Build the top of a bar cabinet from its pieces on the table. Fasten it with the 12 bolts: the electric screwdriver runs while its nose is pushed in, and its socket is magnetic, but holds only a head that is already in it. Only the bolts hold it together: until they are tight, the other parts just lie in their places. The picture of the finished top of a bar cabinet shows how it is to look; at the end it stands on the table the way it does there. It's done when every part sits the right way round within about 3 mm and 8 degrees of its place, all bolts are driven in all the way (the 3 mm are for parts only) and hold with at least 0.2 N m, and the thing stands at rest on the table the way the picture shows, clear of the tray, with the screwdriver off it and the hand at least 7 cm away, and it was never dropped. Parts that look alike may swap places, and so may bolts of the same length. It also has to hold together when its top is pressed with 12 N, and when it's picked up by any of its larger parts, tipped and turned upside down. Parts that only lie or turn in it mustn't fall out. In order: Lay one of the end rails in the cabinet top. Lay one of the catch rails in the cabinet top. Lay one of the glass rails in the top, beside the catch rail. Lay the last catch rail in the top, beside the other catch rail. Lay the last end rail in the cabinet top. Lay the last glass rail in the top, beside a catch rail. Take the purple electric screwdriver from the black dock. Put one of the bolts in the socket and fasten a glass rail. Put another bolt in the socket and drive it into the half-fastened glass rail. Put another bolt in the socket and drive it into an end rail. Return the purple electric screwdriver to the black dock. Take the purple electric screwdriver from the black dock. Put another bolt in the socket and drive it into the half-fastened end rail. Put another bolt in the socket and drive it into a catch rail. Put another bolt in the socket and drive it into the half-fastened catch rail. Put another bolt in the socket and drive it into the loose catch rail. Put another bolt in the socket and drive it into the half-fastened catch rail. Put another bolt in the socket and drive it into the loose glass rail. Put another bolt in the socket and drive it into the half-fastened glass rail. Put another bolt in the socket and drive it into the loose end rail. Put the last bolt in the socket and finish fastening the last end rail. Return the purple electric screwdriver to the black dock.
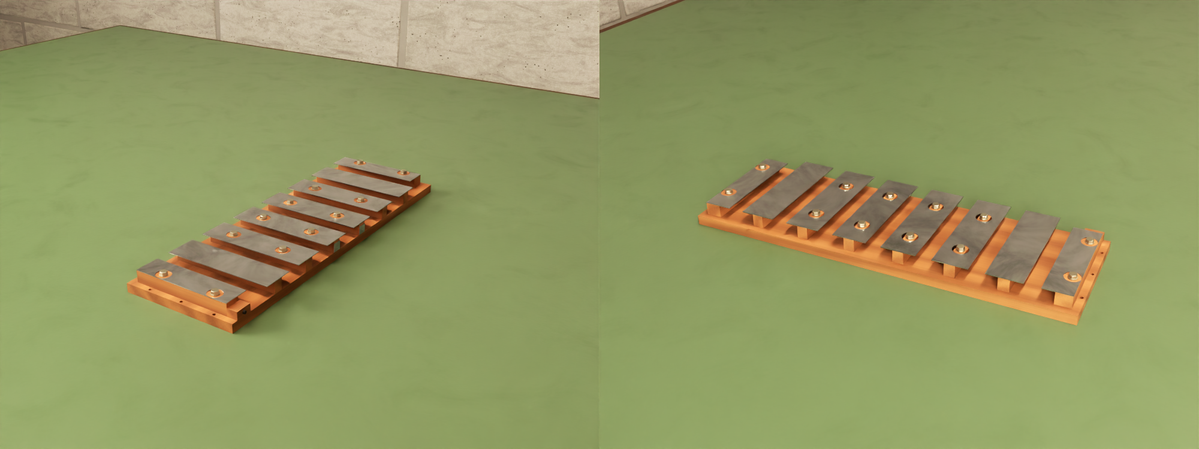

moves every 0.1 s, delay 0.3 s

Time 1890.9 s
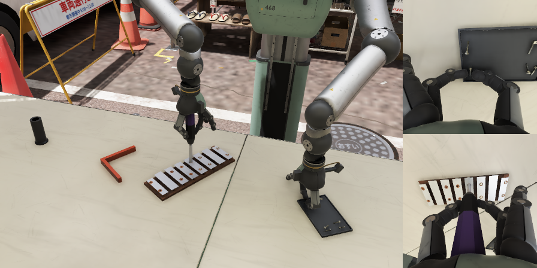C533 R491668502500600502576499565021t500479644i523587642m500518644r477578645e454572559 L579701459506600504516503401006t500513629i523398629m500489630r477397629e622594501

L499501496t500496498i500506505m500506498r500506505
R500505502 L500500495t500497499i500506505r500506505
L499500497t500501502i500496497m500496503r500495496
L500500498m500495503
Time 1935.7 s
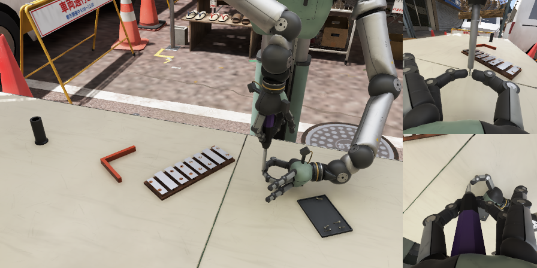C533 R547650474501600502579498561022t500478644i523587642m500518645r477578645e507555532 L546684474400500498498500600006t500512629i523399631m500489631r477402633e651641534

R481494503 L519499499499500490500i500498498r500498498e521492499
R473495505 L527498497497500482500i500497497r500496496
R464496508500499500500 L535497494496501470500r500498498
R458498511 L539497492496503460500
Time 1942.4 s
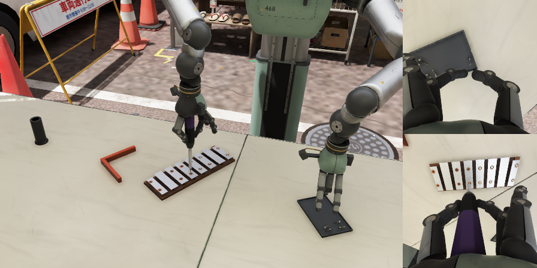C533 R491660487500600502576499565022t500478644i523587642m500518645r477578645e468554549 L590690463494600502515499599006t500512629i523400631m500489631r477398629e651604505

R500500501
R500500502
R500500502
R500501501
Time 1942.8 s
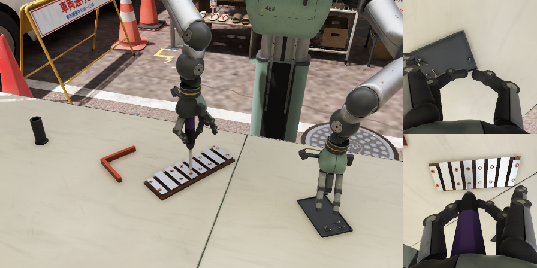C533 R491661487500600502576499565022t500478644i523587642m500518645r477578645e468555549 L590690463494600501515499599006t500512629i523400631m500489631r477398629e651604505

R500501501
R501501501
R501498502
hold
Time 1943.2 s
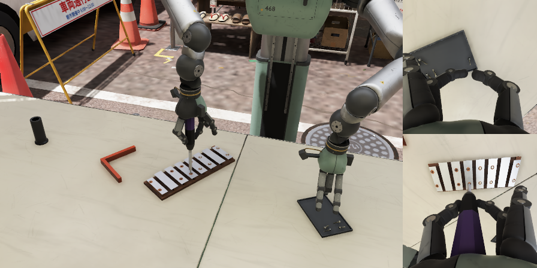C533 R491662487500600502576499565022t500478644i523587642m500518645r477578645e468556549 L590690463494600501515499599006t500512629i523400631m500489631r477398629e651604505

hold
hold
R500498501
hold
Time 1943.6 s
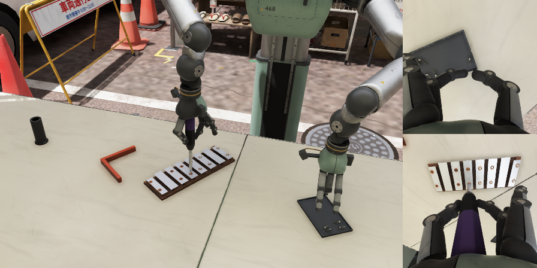C533 R491662487500600502576499565022t500478644i523587642m500518645r477578645e468556549 L590690463494600502515499599006t500512629i523400631m500489631r477398629e651604505

hold
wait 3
R501497501
R501495501
R501495501
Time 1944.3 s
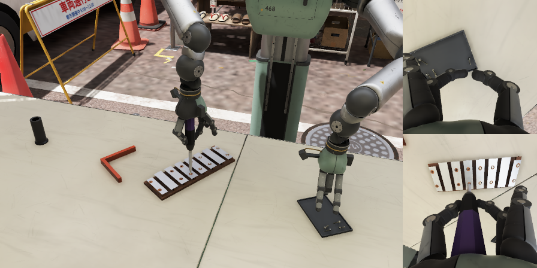C533 R491662487500600502576499565022t500478644i523587642m500518645r477578645e468556549 L590690463494600501515499599006t500512629i523400631m500489631r477398629e651604505

R501497501
hold
hold
hold
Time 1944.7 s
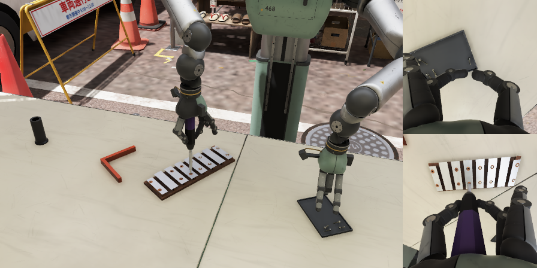C533 R491661487500600502576499565022t500478644i523587642m500518645r477578645e468555549 L590690463494600501515499599006t500512629i523400631m500489631r477398629e651604505

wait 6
R500499501
R500500501
R501501501
R501501501
R500501501
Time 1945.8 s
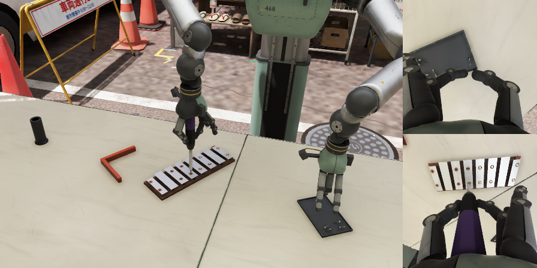C533 R491661487500600502576499565022t500478644i523587642m500518645r477578645e468555549 L590690463494600501515499599006t500512629i523400631m500489631r477398629e651604505

R500500501
R500501501
R500503501
R500503502
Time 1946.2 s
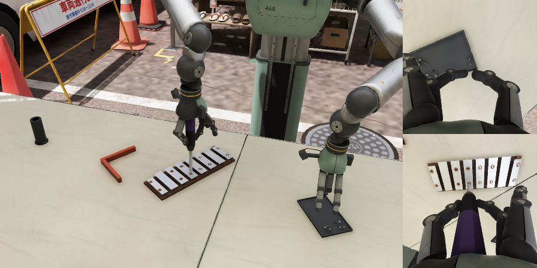C533 R491663487500600502576499565022t500478644i523587642m500518645r477578645e468556548 L590690463494600502515499599006t500512629i523400631m500489631r477398629e651604505

R500501502
R500501501
R500501501
R500498502
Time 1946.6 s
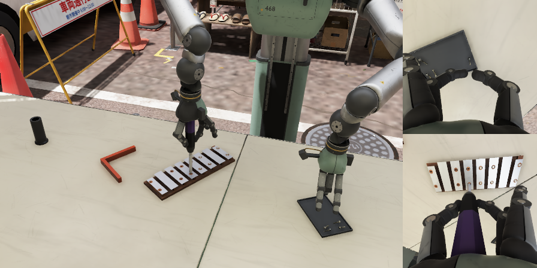C533 R491664487500600502576499565022t500478644i523587642m500518645r477578645e468557548 L590690463494600502515499599006t500512629i523400631m500489631r477398629e651604505

hold
hold
hold
hold
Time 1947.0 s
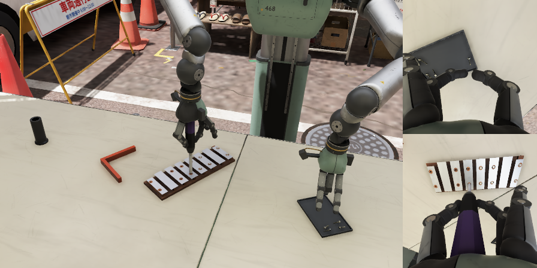C533 R491665487500600502576499565022t500478644i523587642m500518645r477578645e468557548 L590690463494600501515500599006t500512629i523400631m500489631r477398629e651604505

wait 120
R500499501
R500501501
R500504502
R500506502
hold
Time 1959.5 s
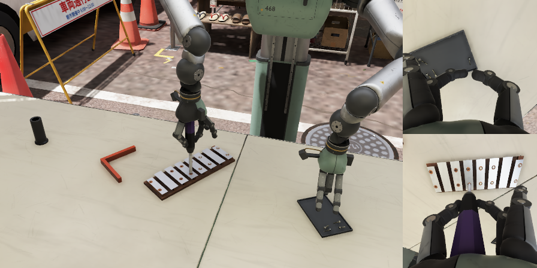C533 R491665487500600502576499565022t500478644i523587642m500518645r477578645e468557548 L590690463494600501515499599006t500512629i523400631m500489631r477398629e651604505

R500503503
R500503503
R499504503
hold
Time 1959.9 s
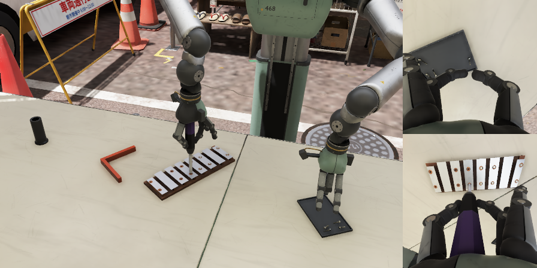C533 R491665487500600501576499565022t500478644i523587642m500518645r477578645e468558548 L590690463494600501515500599006t500512629i523400631m500489631r477398629e651604505

R500504503
R500504503
hold
R499505503
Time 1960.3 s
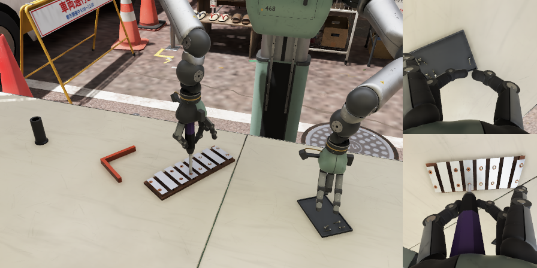C533 R491666487500600501576499565022t500478644i523587642m500518645r477578645e468558548 L590690463494600501515500599006t500512629i523400631m500489631r477398629e651604505

hold
hold
hold
hold
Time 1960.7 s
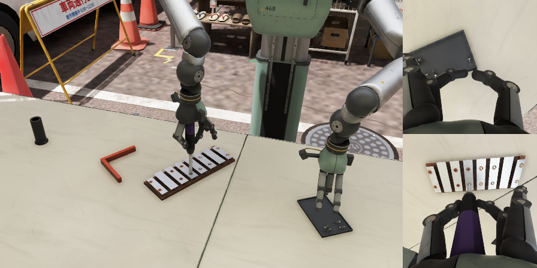C533 R491666487500600501576500565022t500478644i523587642m500518645r477578645e468558548 L590690463494600501515500599006t500512629i523400631m500489631r477398629e651604505

R500504502
R500505503
hold
hold
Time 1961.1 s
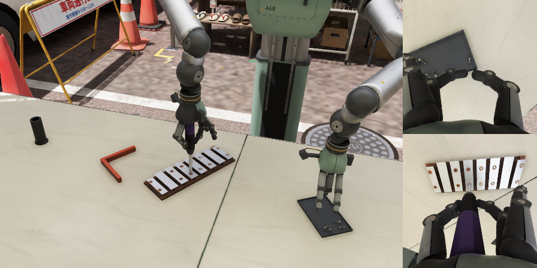C533 R491666487500600501576500565022t500478644i523587642m500518645r477578645e468558548 L590690463494600501515500599006t500512629i523400631m500489631r477398629e650604505

hold
hold
hold
hold
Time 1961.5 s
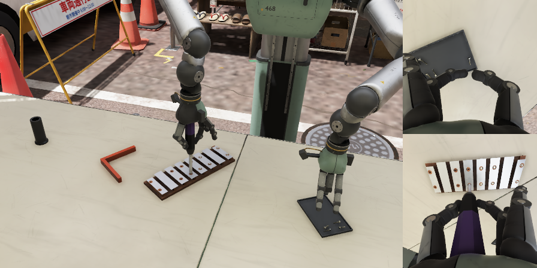C533 R491666487500600501576500565022t500478644i523587642m500518645r477578645e468558548 L590690463494600501515500599006t500512629i523400631m500489631r477398629e650604505

hold
hold
hold
hold
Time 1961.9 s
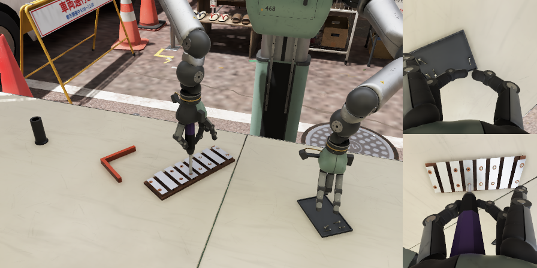C533 R491666487500600501576500565022t500478644i523587642m500518645r477578645e468558548 L590690463494600501515500599006t500512629i523400631m500489631r477398629e650604505

Re486548505
R500505502
hold
R498504504
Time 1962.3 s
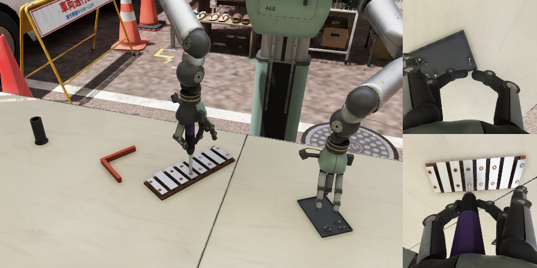C533 R491666487500600501576500565022t500478644i523587642m500518645r477578645e468558548 L590690463494600501515500599006t500512629i523400631m500489631r477398629e651604505

hold
R500504503
hold
R499505503
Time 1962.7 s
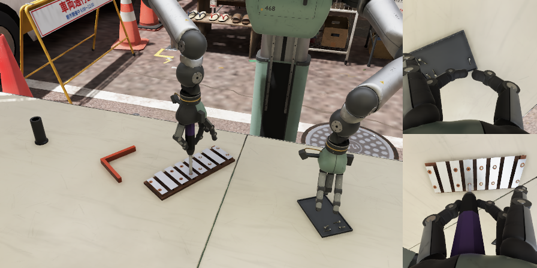C533 R491667487500600501576499565022t500478644i523587642m500518645r477578645e464570550 L590690463494600501515500599006t500512629i523400631m500489631r477398629e650604505

hold
hold
R500505503
hold
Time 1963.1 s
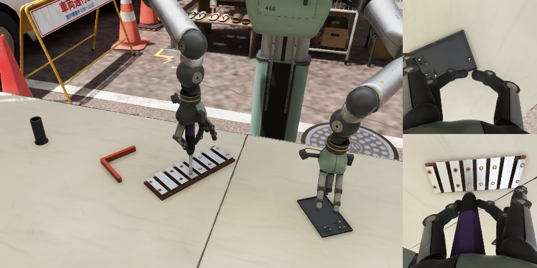C533 R491667487500600501576500565022t500479644i523587642m500518645r477578645e464570550 L590690463494600501515500599006t500512629i523400631m500489631r477398629e651604505

hold
hold
hold
hold
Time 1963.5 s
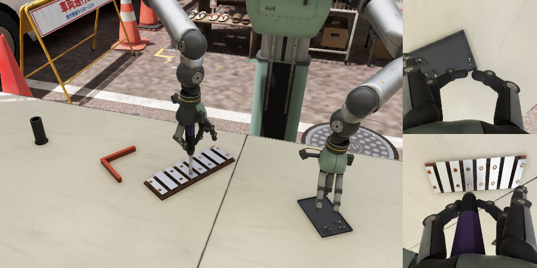C533 R491667487500600501576500565022t500478644i523587642m500518645r477578645e464570550 L590690463494600501515500599006t500512629i523400631m500489631r477398629e650604505

R499505503
hold
hold
R500505503
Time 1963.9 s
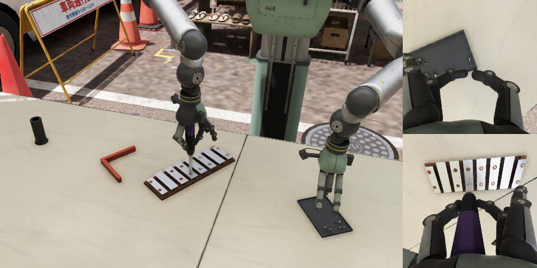C533 R491667487500600501576500565022t500479644i523587642m500518645r477578645e464570550 L590690463494600501515500599006t500512629i523400631m500489631r477398629e650604505

hold
hold
hold
hold
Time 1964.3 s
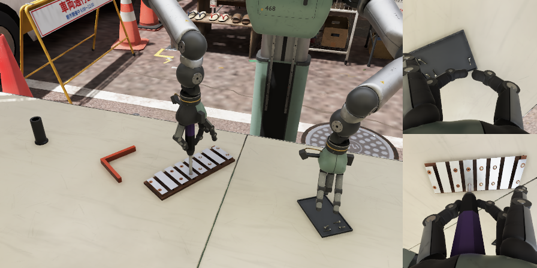C533 R491667487500600501576500565022t500479644i523587642m500518645r477578645e464570550 L590690463494600501515500599006t500512629i523400631m500489631r477398629e650604505

hold
R499505503
hold
hold
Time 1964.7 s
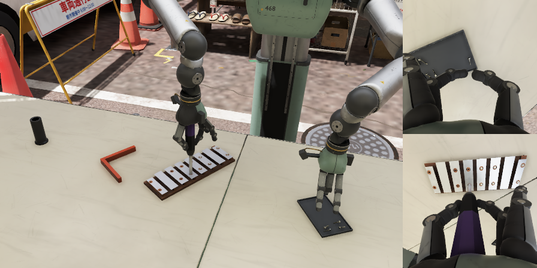C533 R491667487500600501576500565022t500478644i523587642m500518645r477578645e464570550 L590690463494600501515500599006t500512629i523400631m500489631r477398629e650604505

hold
hold
R500505503
hold
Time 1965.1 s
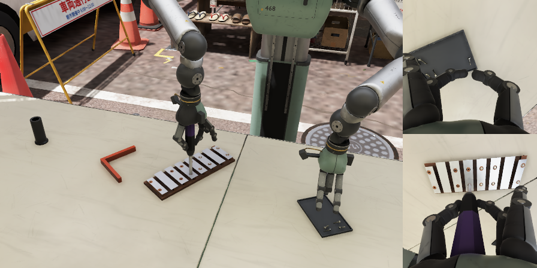C533 R491667487500600501576500565022t500479644i523587642m500518645r477578645e464570550 L590690463494600501515500599006t500512629i523400631m500489631r477398629e651604505

hold
hold
hold
hold
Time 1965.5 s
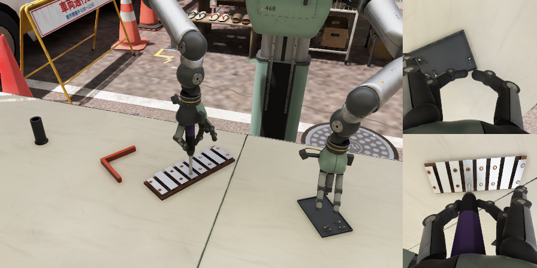C533 R491667487500600501576500565022t500478644i523587642m500518645r477578645e464570550 L590690463494600501515500599006t500512629i523400631m500489631r477398629e650604505

hold
hold
hold
hold
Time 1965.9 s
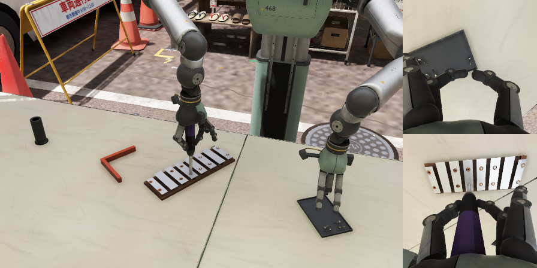C533 R491667487500600501576500565022t500478644i523587642m500518645r477578645e464570550 L590690463494600501515500599006t500512629i523400631m500489631r477398629e650604505

hold
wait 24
R504502506497499504500e500497500
R510498510493499509500e499488502 Le497501500
R514499513490500512500
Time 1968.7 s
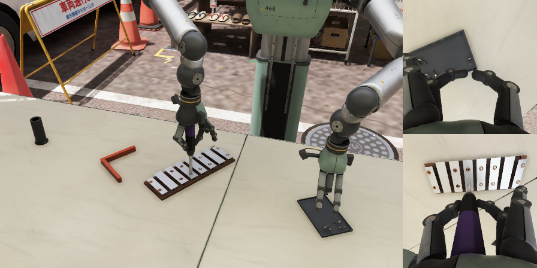C533 R491667487500600501576500565022t500478644i523587642m500518645r477578645e464570550 L590690463494600501515500599006t500512629i523400631m500489631r477398629e650604505

R515503516488500513500
R515505516488500514500e508499493
R515507515489500513500e517496486
R512504511492500509500e518494486
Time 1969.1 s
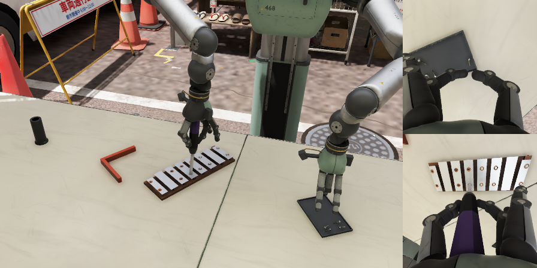C533 R495667490486598489574517565022t500478644i523587642m500518645r477578645e463567551 L590690463494600502515499599006t500512629i523400631m500489631r477398629e651604506

R507501507496500506500
R502497503e508495495
R501493502
R505486500501500498500
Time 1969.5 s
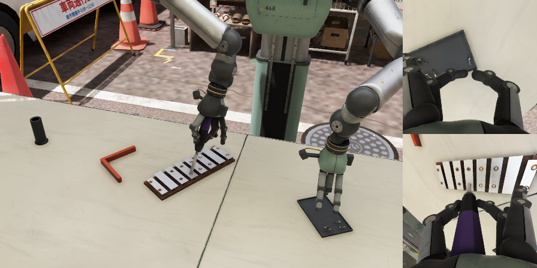C533 R500668495472593476570537561022t500478644i523587642m500518645r477578645e468565547 L591690463494600502515499599006t500512629i523400631m500489631r477398629e650604506

R510479497502500496500e504484499
R516474493505500494500e510475497
R522470490508500491500
R527467487510500489500e514481496
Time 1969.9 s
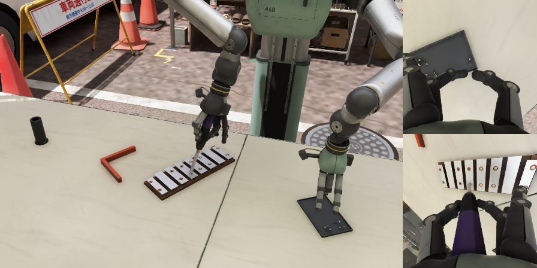C533 R501666495471592476570538561022t500478644i523587642m500518645r477578645e470562546 L590690463494600501515499599006t500512629i523400631m500489631r477398629e651605505

R529464484511500487500e520477494
R528466484510500488500
R524471487508500490500
R518478491506500492500e515493494
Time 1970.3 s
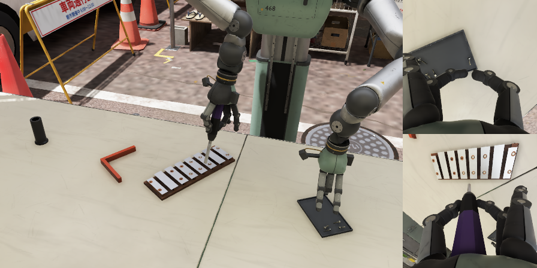C533 R511654491482597486573522564022t500478644i523587642m500518645r477578645e474552545 L590690463494600502515499599006t500512629i523400631m500489631r477398629e651604506

R511486495504500495500
R505492499502500497500e508496498
hold
hold
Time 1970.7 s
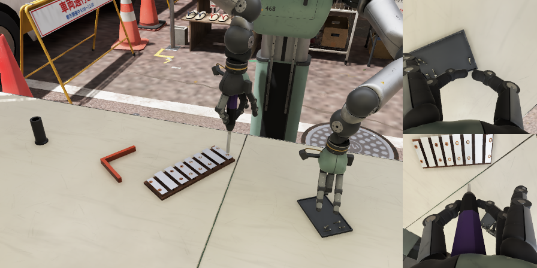C533 R522641485498600500575501566022t500478644i523587642m500518645r477578645e483545542 L590690463494600502515499599006t500512629i523400631m500489631r477398629e651604506

hold
hold
hold
hold
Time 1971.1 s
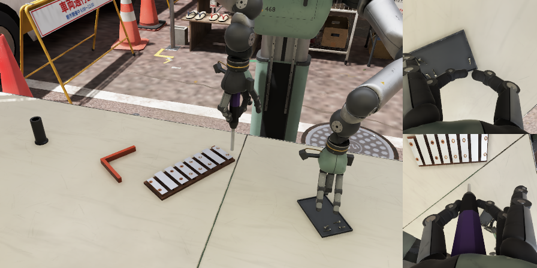C533 R523640485500600501575499566022t500478644i523587642m500518645r477578645e483545543 L590690463494600501515500599006t500512629i523400631m500489631r477398629e651605506

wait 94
Li500498498m500501499
L499501501500497500500t500499499m500503498e496497499
L497504501499493500500t500497498i500500499m500506497r500504503e496495498
L496508501499489500500t500496498i500503503m500506497r500506505e495496498
L496513501499487500500i500506504r500506505e494499498
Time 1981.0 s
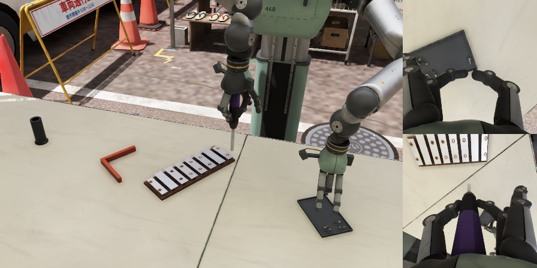C533 R523640485500600501575499566022t500478644i523587642m500518645r477578645e483544543 L590690463494600501514499599005t500512629i523400632m500490630r477398629e651604505

L497514500499488500500t500501501i500496497m500497502r500497497
L498514500499490500500i500493494r500495496
L499511501499494500500
L500506502
